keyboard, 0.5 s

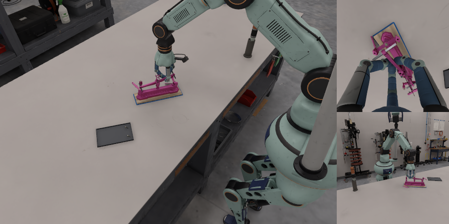R -17 746 927, 1 100 -1, -68 0 -73, 0, tips 0 -9 142, 10 5 144, -4 0 140. Base. Camera 836, 0 73 69, 100 1 0

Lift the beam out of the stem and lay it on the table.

> z22
